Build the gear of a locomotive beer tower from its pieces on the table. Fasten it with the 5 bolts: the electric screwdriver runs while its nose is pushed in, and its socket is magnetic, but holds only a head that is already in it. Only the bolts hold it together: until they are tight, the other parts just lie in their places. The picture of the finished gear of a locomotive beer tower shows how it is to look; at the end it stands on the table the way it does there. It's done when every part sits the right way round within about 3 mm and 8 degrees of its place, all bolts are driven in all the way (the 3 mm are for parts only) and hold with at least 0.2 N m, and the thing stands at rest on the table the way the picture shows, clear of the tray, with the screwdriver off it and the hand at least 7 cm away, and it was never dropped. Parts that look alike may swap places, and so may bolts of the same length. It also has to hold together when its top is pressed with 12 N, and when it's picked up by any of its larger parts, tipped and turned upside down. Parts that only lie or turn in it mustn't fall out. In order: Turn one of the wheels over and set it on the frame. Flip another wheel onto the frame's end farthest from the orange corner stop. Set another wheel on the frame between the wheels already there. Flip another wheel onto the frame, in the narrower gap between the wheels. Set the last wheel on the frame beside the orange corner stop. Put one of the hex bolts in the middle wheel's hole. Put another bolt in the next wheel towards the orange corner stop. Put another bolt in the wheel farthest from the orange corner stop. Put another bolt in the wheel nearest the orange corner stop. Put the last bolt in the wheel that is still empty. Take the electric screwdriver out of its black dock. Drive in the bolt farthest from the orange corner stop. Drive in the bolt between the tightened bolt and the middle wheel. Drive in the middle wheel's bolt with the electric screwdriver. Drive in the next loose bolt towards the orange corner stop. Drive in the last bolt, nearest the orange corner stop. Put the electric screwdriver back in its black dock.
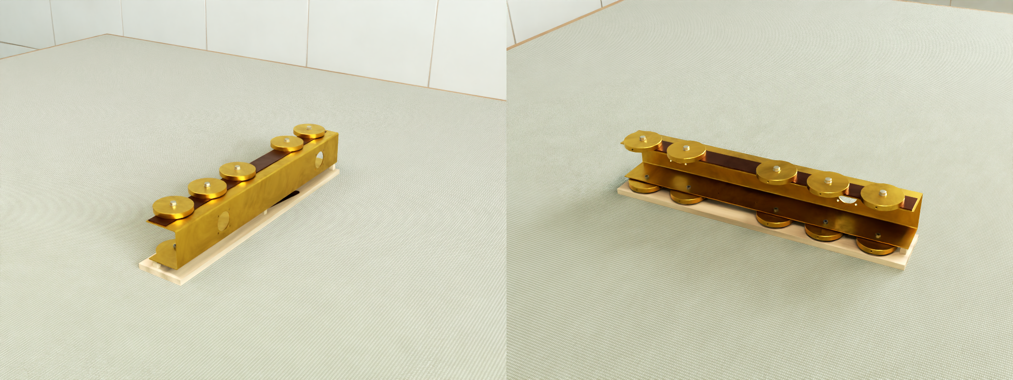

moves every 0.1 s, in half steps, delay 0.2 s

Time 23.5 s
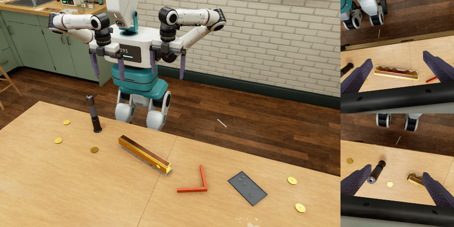C539 R430642493501600503595500469128e368592531 L501634485498600500595502469128e558584531

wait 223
R503500499 L502500501 B500500504
R507500497500498500500 L507500504500498500500 B500500512
R514500497500496500500 L516500508500496500500 B500500520
R521500497500494500500 L524500511500494500500 B500500528
R523500498500492500500 L523500513500492500500 B500500536
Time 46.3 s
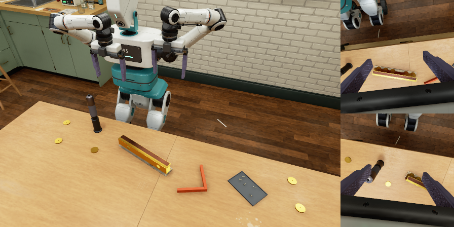C539 R435642492501600503596500473128e372592527 L506634488498600500596502474128e561585536

R523500498500492500500 L522500514500492500500 B500500543
R521500497500494500500 L521500516500494500500 B500500549
R520500499500494500500 L519500515500494500500 B500500556
R519500501500494500500 L518500517500494500500 B500500562
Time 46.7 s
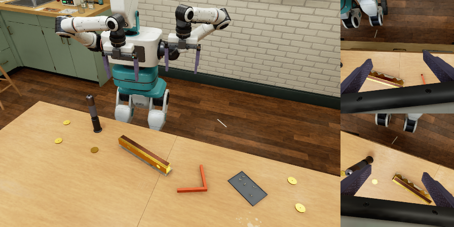C539 R452642490500600504600500491128e384592517 L522634499498600499600502492128e570589553

R518500502500494500500 L516500515501494498500 B500500567
R517500504 L513500513501496498500 B500500571
R515500503498496499500 L510500514500496500500 B500500575
R512500503498496499500 L508500513500496500500 B500500577
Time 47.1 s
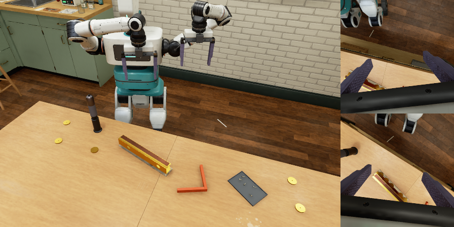C539 R474642493499600504599500516128e403592505 L541634519498600499599502516128e576592581

R509500504 L505500511 B500500579
R505500503500498500500 L502500508501498498500 B500500580
R503500502 L503500507 B500500581
R503500502500498500500 B500500581
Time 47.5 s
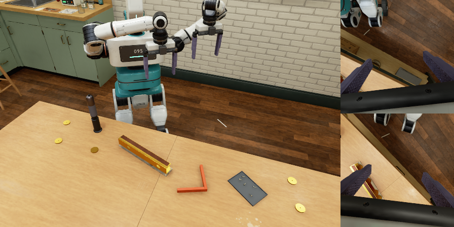C539 R498642502498600503591500541128e425592496 L555634545498600498591502542128e574594613

R502500501 B500500579
R498500499 L499498497 B500500576
R496500495500502500500 L497498493 B500500573
R493500493500504500500 L497500491500502500500 B500500570
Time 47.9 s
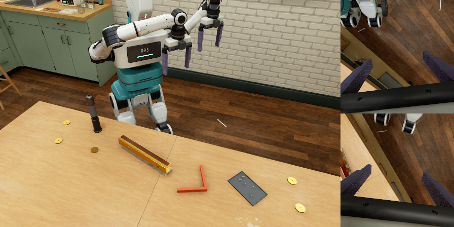C539 R516642516497600502578501563128e448593492 L561634571499600498578502563128e563594642

R493500493 L499500490500504500500 B500500565
R493500493501504498500 L500500486500504500500 B500500560
R491500489 L501500481500504500500 B500500554
R490500486500504500500 L501500481500504500500 B500500547
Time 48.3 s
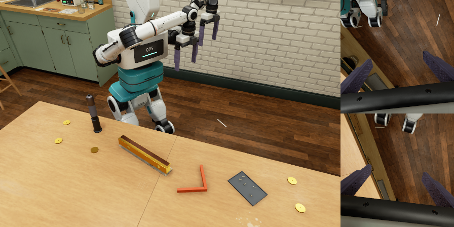C539 R527642529497600502565500576128e465592492 L561634591499600498565502576128e548592661

R491500484500506500500 L502500479500506500500 B500500540
R489500483500506500500 L504500476500506500500 B500500533
R489500481500506500500 L504500476500506500500 B500500525
R489500481500508500500 L504500476500506500500 B500500517
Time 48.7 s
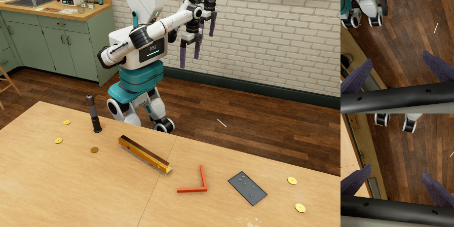C539 R532642536497600502558500581128e474592491 L560634601499600498558502581128e538589669

R489500481500508500500 L506500473500508500500 B500500509
R489500481500506500500 L504498472500508500500 B503500503
R489500481500506500500e484494487 L502500475500506500500 B512500500
R494500487 L504500483500504500500 B525500499
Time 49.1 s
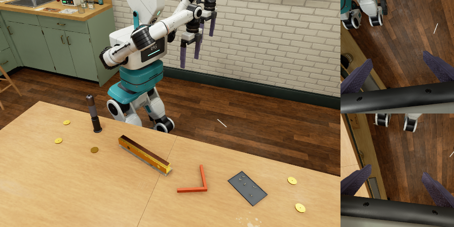C539 R531642534498600502560500580128e475592488 L561634599499600498560502580128e537585667

R499502490 L505502489 B537500499
B548500500
B555500500
B560500499
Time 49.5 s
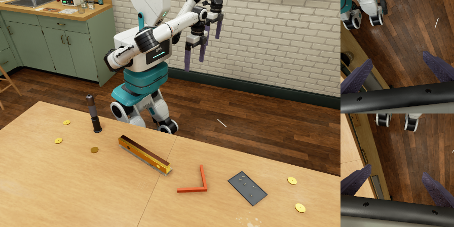C539 R541642522498600502561500579128e484592477 L573634586499600498561502579128e549584656

R502500501500502500500 B562500499
R500500500 B561500500
R500500500 B557500500
B550500499
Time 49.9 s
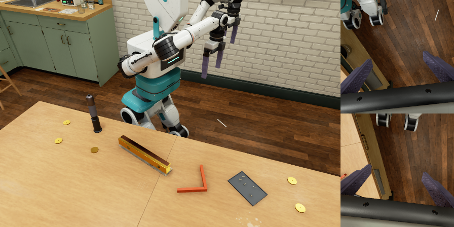C539 R563643505498600502562500578128e506592460 L594634569499600498561502579128e571584639

B541500499
B530500500
B518500500
B506500499
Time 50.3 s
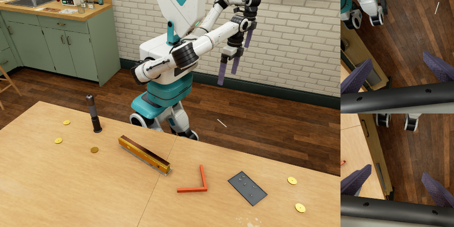C539 R578643493497600502562500578128e520592448 L609634557499600498562502579128e586584627

R496498499 L498498499 B500500494
R493498496500502500500 L498498492498502499500 B499500487
R492500487500504500500 L503500481500506500500 B500500479
R489502481500506500500 L505502474500508500500 B500500471
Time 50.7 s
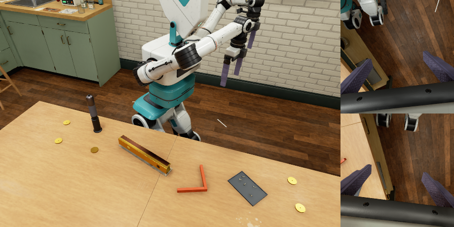C539 R577642491498600502564500577128e519592446 L610634554499600498564502577128e589584624

R487500480500508500500 L500500474500506500500 B500500463
R485500483500508500500 L498500474500506500500 B501500456
R485500483500506500500 L499500473500508500500 B501500449
R487500484500506500500 L499500473500506500500 B500500443
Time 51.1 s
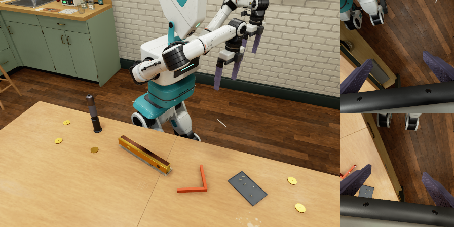C539 R568642479498600502576500565128e505592442 L610634536499600498575502566128e597581609

R486498488500506500500 L496500478500506500500 B500500438
R485498490500504500500 L495500482 B500500433
R487500491502504501500 L497500483498504499500 B500500428
R488502492502504501500 L495500482498504499500 B500500425
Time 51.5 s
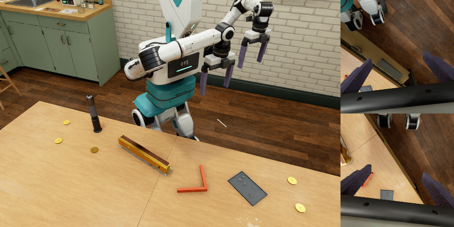C539 R551642465499600502589500546128e482592441 L606634511498600499589502547128e608579584

R489500495499504502500 L494500487500504500500 B500500422
R491500496499504502500 L497500491500504500500 B500500420
R492500497 L497500493 B500500419
L496500495 B500500419
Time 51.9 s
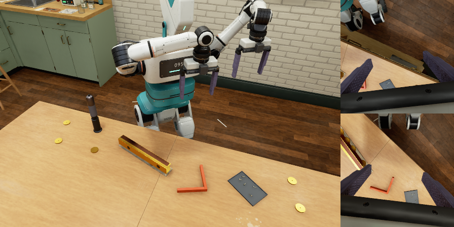C539 R528642455499600503598501520128e456592449 L593634484498600499598502521128e613578555

B500500420
B500500421
L502500504 B500500423
R504500501 L504500505 B500500427
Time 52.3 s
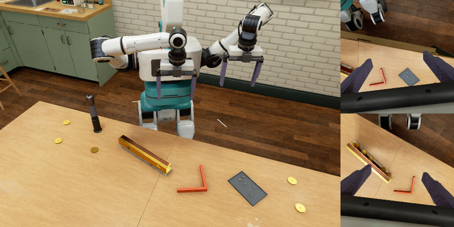C539 R505643451500600503600501495128e433592463 L575634462498600500600502496128e612577527

R509500501500498500500 L508500506499498502500 B500500431
R512500501500496500500 L510500507499496502500 B500500435
R511498498 L512500508500496500500 B500500440
R511500498500496500500 L513500509500496500500 B500500445
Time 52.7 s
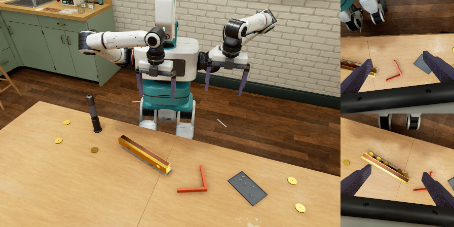C539 R486643452500600503597500475128e419592479 L557634449498600500597502476128e608578504

R516500498500494500500 L516500508500496500500 B500500452
R519500496500494500500e517492499 L519500510500494500500 B500500459
R521500494500494500500 L521500512500494500500 B500500467
R521500494499494502500 L522500510500494500500 B500500474
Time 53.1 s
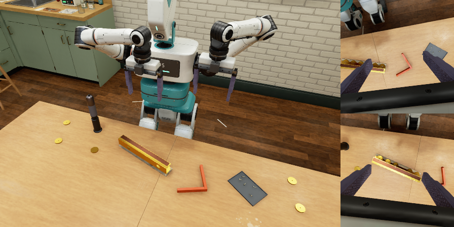C539 R476643454501600504593500464128e413592491 L546634444498600500594502465128e603580491

R521500494499494502500 L524500511500494500500 B500500482
R521500494500494500500 L524500511500492500500e517506518 B500500490
R523500494500494500500 L524500511500492500500
R521500494498494499500 L522500510500494500500
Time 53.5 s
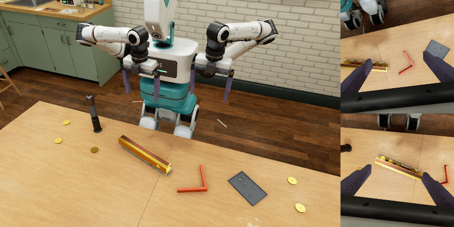C539 R475642455500600503593501463128e414591495 L545634443498600500593502464128e604582488

R514500497500494500500 L517500507
R508500498 L509500504501498498500
hold
R500500500
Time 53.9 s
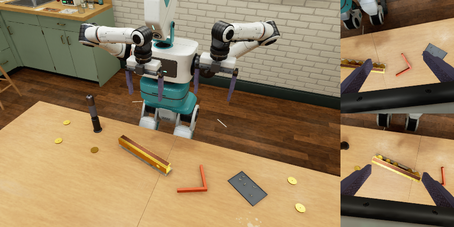C539 R478642454500600503594501467128e417591493 L549634445498600500594502467128e607584490

hold
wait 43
R498500499500500500460
R487506494502504501460
R471512486501510503460
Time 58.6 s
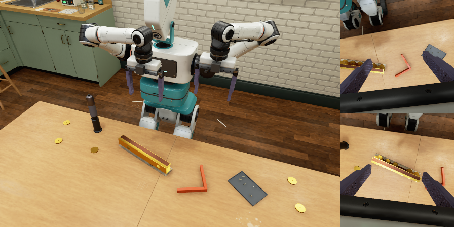C539 R478642454500600503594501467128e417591493 L549634445498600500594502467128e607584490

R451522477501516506460
R432532469502522508460
R423538468502524508466
R418538467502526508500
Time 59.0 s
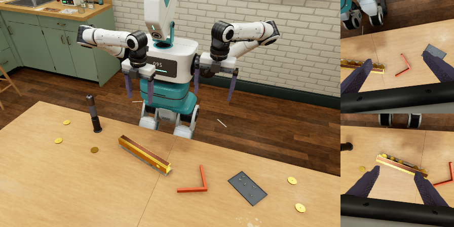C539 R468647449497600505590505456088e413594493 L549634445498600500594502467128e607584490

R420538469501526510500
R419538470498526511500
R420540473498528511500e474512507
R419542477498528511500
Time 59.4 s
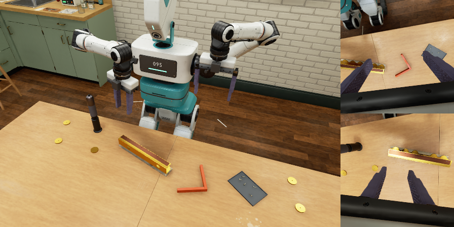C539 R450656442491599506579511439054e406599494 L549634445498600500594502467128e607584490

R420542480498526511500
R418544482498526511500
R418542486498528511500
R419540492497528512500
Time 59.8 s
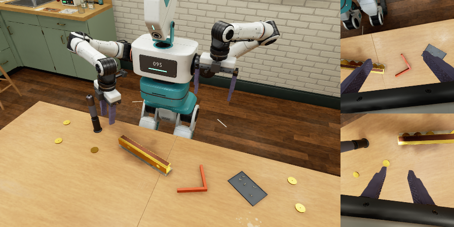C539 R432665438485599508563516424054e400602495 L549634445498600500594502467128e607584490

R421542496497528512500e479512510
R423542497497528512500
R422542501495528511500
R422544506495526511500
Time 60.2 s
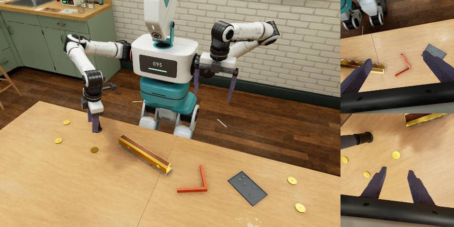C539 R415675437478597510543519412054e395606497 L549634445498600500594502467128e607584490

R421546510494526513500
R425546512494528513500
R427546516494526513500
R425546520494526513500
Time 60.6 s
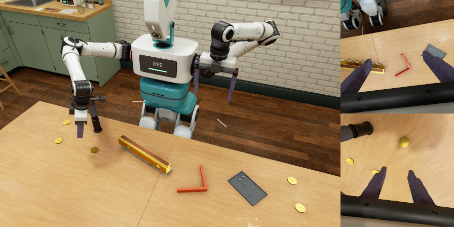C539 R398685439472595512522518404054e389610500 L549634445498600500594502467128e607584490

R426544525492526512500e475512519
R426544528491526513500
R428544529491526513500
R429546532492526512500
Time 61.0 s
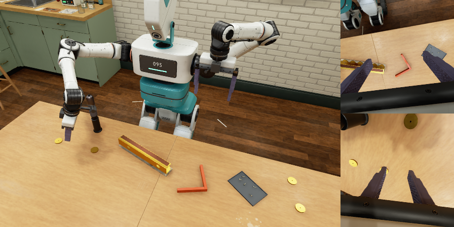C539 R381695445465593513500514401054e383614505 L549634445498600500594502467128e607584490

R431548536491524513500e471534526
R434552538491524513500
R441550538492522512500
R448546535493518510500e476532525
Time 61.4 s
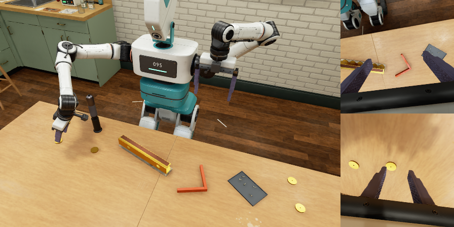C539 R366706452459590515480507402054e377620510 L549634445498600500594502467128e607584490

R461542529494514508500e478538522
R475536519497510505500
R487522508498504503500
hold
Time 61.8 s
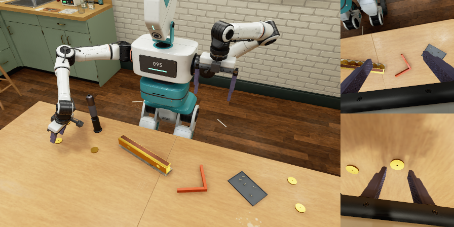C539 R357716459456588516469502405054e373627514 L549634445498600500594502467128e607584490

hold
hold
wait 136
R500500500498504499500
R499498502496510495500
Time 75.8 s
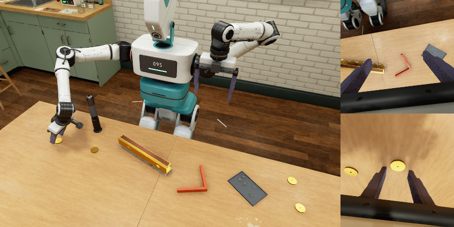C539 R357717459455588516468501405054e373628515 L549634445498600500594502467128e607584490

R501498503496518492500
R501496503493524488500
R501498503493528488500
R498500503493528488500
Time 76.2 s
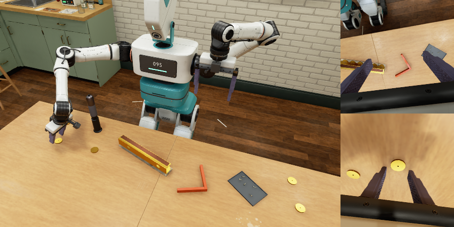C539 R357716459462591518457499410054e372628516 L549634445498600500594502467128e607584490

R498502503495526489500
R498504503497522491500
R499510502497516493500
R499516502498512496500
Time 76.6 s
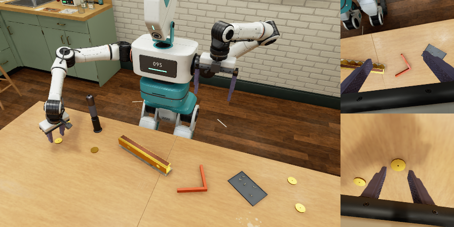C539 R356716460473594521440500420054e372629516 L549634445498600500594502467128e607584490

R500518500
R501518498
R500512500
hold
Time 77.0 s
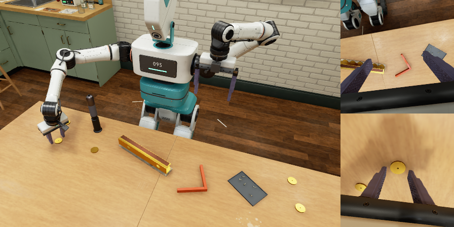C539 R356720460476595521435501424054e372631515 L549634445498600500594502467128e607584490

hold
R500500500500500500460
R500500500500500500460
R500500500500500500460
hold
R500500500500500500460
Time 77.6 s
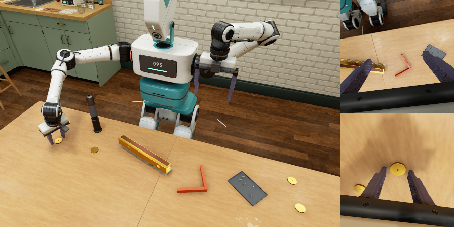C539 R356721460476595521435501424050e372632515 L549634445498600500594502467128e607584490

R500500500500500500490
R500500500500500500490
R500500500500500500490
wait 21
R500496500 L498502499499500502460
R504480498501500498500 L488508499501498510460
R511460498501498496500 L476518496500494522460
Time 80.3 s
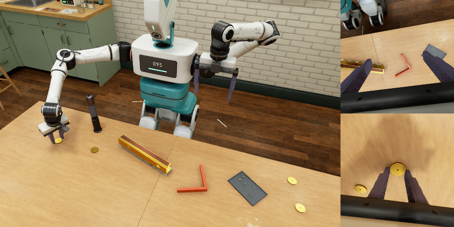C539 R356720460476595521435501424038e372632516 L549634445498600500594502467128e607584490

R526442493501494488500 L462530492500492533500
R541430489500492478500 L449536490499490545460
R557432487500488471500 L439536491500488550460
R567438487500484467500 L436536491502488552500
